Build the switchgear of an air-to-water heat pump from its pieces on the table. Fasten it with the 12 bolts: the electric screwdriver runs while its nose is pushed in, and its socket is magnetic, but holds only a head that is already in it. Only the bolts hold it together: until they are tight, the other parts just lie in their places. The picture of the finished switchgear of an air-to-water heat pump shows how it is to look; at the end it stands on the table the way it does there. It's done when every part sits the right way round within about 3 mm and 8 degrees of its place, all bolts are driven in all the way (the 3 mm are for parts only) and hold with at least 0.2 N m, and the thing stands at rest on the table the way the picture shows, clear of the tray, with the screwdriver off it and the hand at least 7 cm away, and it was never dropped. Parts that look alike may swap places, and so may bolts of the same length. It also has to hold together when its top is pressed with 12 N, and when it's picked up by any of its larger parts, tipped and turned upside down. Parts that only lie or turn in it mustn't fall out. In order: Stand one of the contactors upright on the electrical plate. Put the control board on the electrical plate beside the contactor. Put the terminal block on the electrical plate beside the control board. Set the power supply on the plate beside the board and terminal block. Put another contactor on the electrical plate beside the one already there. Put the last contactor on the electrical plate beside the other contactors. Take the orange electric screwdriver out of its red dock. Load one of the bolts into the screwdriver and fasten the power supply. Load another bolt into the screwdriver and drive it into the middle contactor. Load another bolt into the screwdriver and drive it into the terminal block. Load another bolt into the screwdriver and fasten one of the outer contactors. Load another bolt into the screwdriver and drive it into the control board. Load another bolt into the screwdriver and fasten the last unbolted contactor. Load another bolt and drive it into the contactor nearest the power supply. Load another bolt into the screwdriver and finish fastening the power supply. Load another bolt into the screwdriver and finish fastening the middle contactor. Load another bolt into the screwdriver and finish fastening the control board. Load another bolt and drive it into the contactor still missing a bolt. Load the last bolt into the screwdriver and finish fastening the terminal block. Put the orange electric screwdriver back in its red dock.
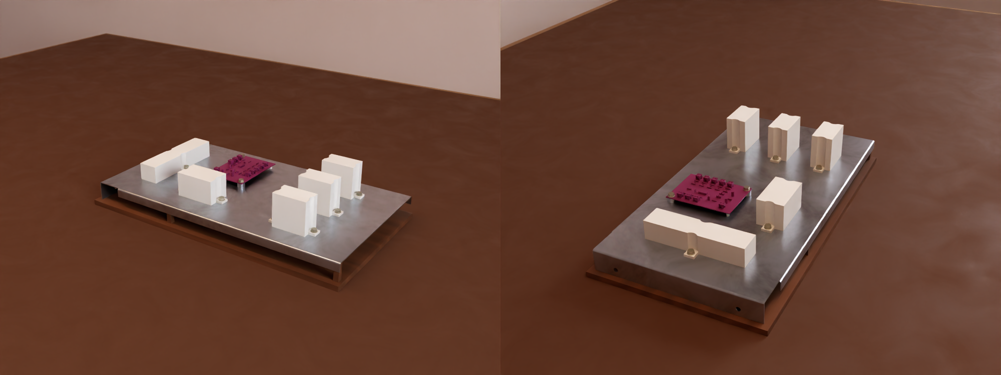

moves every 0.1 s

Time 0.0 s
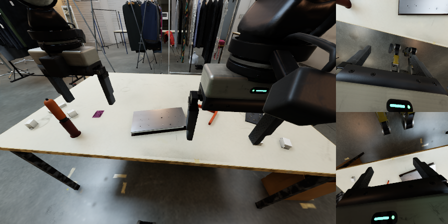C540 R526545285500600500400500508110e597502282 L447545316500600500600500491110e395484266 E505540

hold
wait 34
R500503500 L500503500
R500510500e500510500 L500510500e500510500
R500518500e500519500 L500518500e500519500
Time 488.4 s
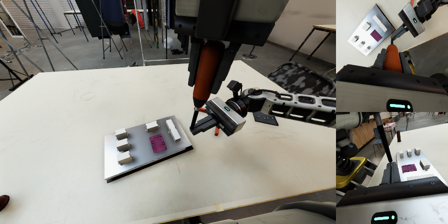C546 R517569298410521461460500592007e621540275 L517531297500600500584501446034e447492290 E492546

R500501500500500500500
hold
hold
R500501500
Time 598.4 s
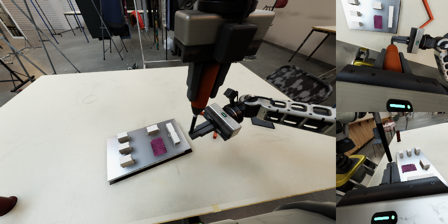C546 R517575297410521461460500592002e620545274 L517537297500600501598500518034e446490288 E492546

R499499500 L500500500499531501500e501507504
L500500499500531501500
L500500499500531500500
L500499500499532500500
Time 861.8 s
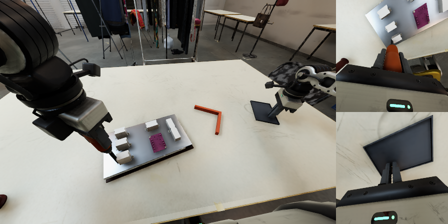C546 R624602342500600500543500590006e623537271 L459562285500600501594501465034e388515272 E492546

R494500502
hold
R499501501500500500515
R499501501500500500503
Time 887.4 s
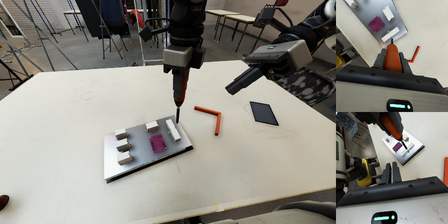C546 R540541312429568482512537592005e623532272 L509551319501600500545499589034e443491289 E492546

R517469514493521478540
R516480514495523479540e489483519
R516494513496524480529 L500498500e502500497
R518506514497524481500e494490507
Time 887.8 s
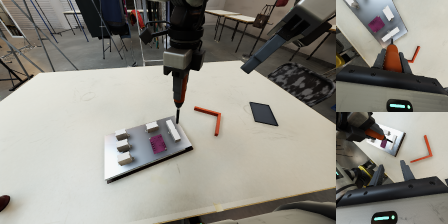C546 R548532318451587496553534578051e618526281 L509551319501600500545499589034e444490289 E492546

R519511515499525481500
R519511514501525482500
R518513514502525483500
R519513515504526484500
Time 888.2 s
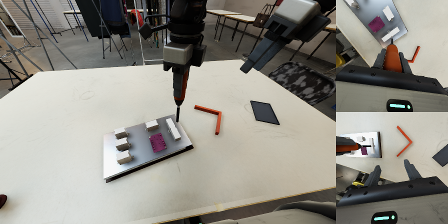C546 R556535324477597510585515551065e617522282 L509549319500600500545500589034e444489288 E492546

R519511514506525486500
R518509512506523487500
R514507509505518490500e499494501
R509504506504512494500
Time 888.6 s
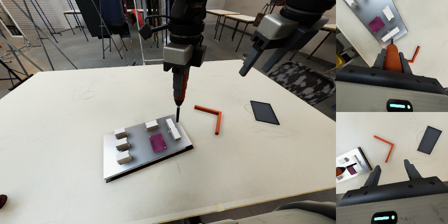C546 R563540330501598522598494520065e616521283 L509550319500600500545500589034e444490288 E492546

R504502503502506497500
R501501501
hold
R500499499500500500500
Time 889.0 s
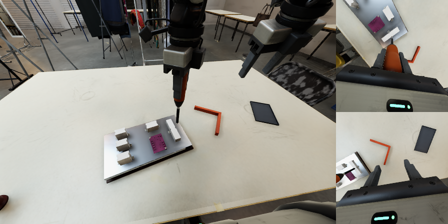C546 R565541331505597523599491514065e616521283 L509551319500600500545500589034e444490288 E492546

hold
R500500500
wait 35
L500502500
L499508500
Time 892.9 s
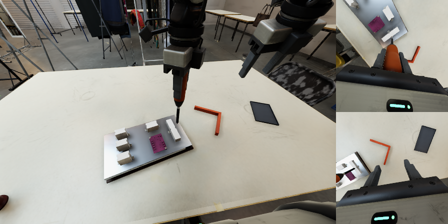C546 R565541331505597523599491514065e616521283 L509551319501600500545500589034e444490288 E492546

L499514500
L500516500
L501513499
hold
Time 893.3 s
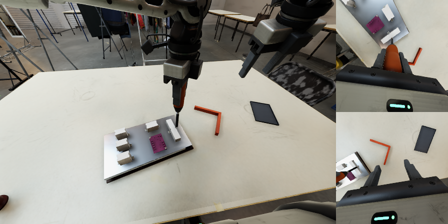C546 R565541331505597523599491514065e616521283 L509557319500600500545500589034e443493290 E492546

hold
L500499500
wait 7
L499498499
L498500499
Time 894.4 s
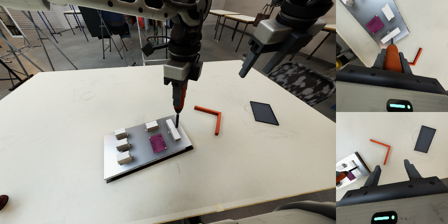C546 R565541331505597523599491514065e616521283 L509558318501600500545500589034e443493290 E492546

L499502500
L500504500
L500505500
L500505500
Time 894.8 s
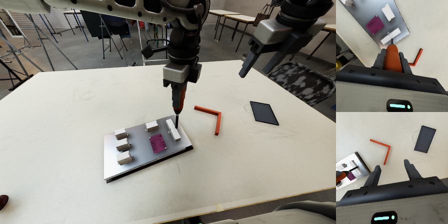C546 R565541331505597523599491514065e616521283 L509559318501600500545500589034e443493290 E492546

L500503500
L500502500
hold
L500501500
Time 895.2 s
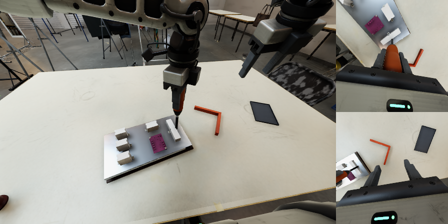C546 R565541331505597523599491514065e616521283 L509561318501600500545499589034e443494290 E492546

hold
hold
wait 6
L499501499
L499505499
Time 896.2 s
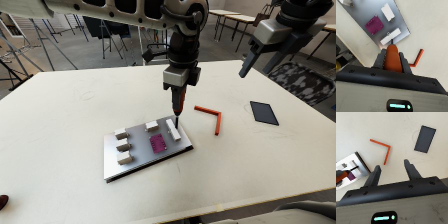C546 R565541331505597523599491514065e616521283 L509561318501600500545499589034e443494291 E492546

L500506500
L500507500
L500507500
hold
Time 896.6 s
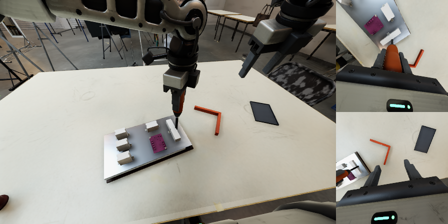C546 R565541331505597523599491514065e616521283 L509563319501600500545499589034e443495291 E492546

L500505500
L499506500
hold
L500506500
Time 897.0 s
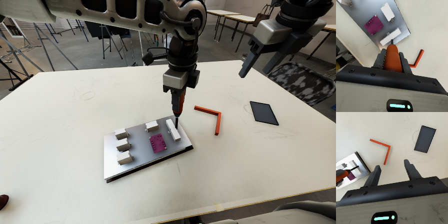C546 R565541331505597523599491514065e616521283 L509563319501600500545499589034e443495291 E492546

hold
hold
hold
hold
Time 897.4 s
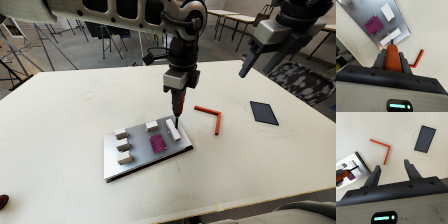C546 R565541331505597523599491514065e616521283 L509563319501600500545499589034e443495291 E492546

L500506500
hold
L499507500
hold
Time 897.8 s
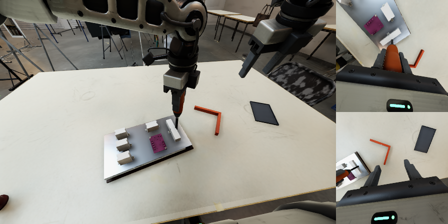C546 R565541331505597523599491514065e616521283 L509563319501600500545499589034e443495291 E492546

hold
hold
L500506499
hold
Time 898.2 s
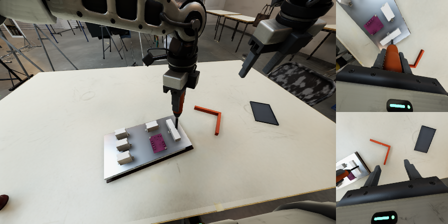C546 R565541331505597523599491514065e616521283 L509563319501600500545499590034e443495291 E492546

hold
hold
hold
hold
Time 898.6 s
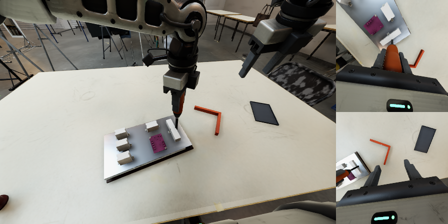C546 R565541331505597523599491514065e616521283 L509564319501600501545499589034e443495291 E492546

hold
hold
hold
hold
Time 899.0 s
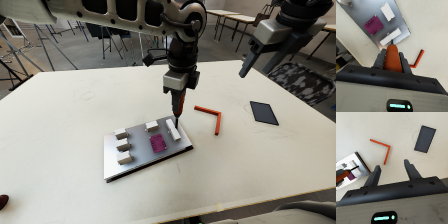C546 R565541331505597523599491514065e616521283 L509564319501600501545499589034e443495291 E492546

hold
hold
hold
hold
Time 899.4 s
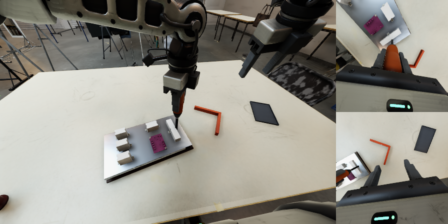C546 R565541331505597523599491514065e616521283 L509564319501600501545499589034e443495291 E492546

hold
hold
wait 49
L499492500
L499469499
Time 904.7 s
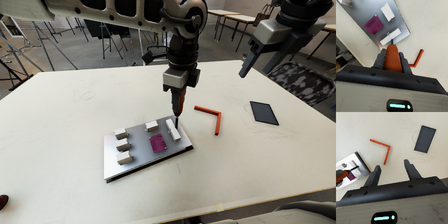C546 R565541331505597523599491514065e616521283 L509561318501600500545500589034e443494291 E492546

L498460498
L497470498
L491483496
L481484492
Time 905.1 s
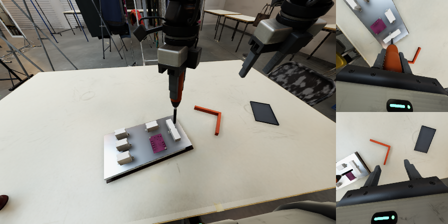C546 R565541331505597523599491514065e616521283 L505549317500600500545500589034e440490288 E492546

L470481486e471487485
Re501497498 L462482481
L457483479
L456482479
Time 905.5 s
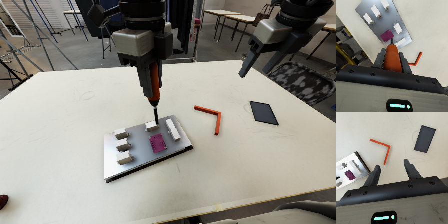C546 R565541331505597523599491514065e616520283 L489541309501600501545499589034e425485281 E492546

L455485479
L455490480
L455495480500500501500e461506473
L454498479
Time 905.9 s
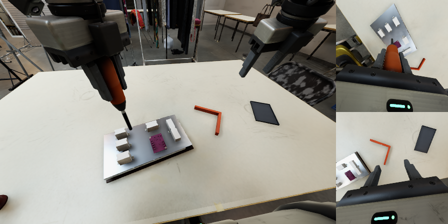C546 R565540331505597523599491514065e616519283 L469537300500600501545499589034e406484270 E492546

L454499479
L453500479e462514468
L454501478
L454500478
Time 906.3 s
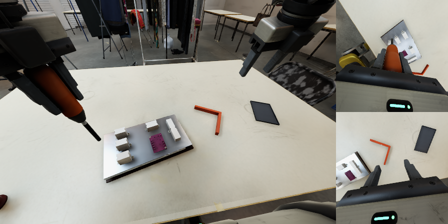C546 R565540331505597523599491514065e616520283 L449537291500600501545499590034e389491256 E492546

L454499478
L455499478e474525463
L455501479
L455504480
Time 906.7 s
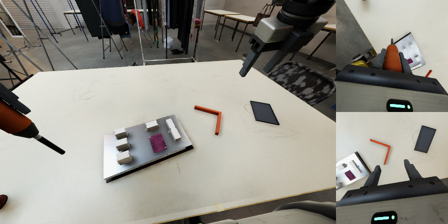C546 R565540331505597523599491514065e616520283 L429538281500600501544499590034e377504240 E492546

L456510482
L458518483
L466519486
L479514491
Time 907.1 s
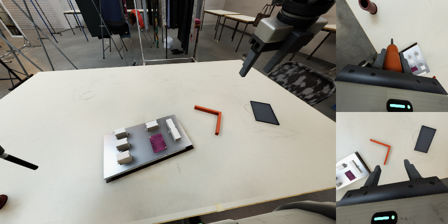C546 R565540331505597523599491514065e616520283 L413545275500600501544499590034e371520226 E492546

L488509495
L490508495
L489509495
L490509495
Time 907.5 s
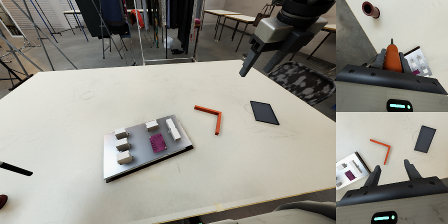C546 R565540331505597523599491514065e616520283 L408549273500600501544500590034e371526221 E492546

L490508496
L487510494
L477517489e504516472
Re500498499 L470519485e507515464
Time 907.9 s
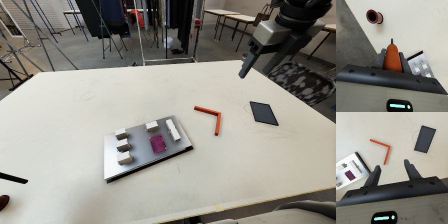C546 R565542331505597523599491514065e616521283 L401557269500600501544499590034e371534213 E492546

L473508487e506506471
L479493491e504496482
Re500500500 L489482496e502484493
L497479499e500480498
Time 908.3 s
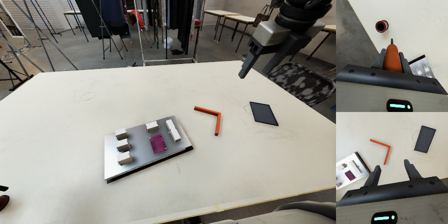C546 R565542331505597523599491514065e616520283 L393554266500600500544500590034e373532204 E492546

Re499502500 L500477501e500480502
L498476500e502477499
L493470497e505472495
L487466495e509466489
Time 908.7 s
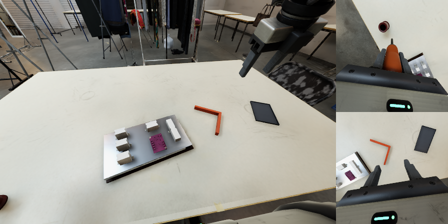C546 R565540331505597523599491514065e616519283 L391543265500600500544500590034e374522203 E492546

L477474490e514466478
L470486487e518471472
L471497487e517479475
L478498489e514484483
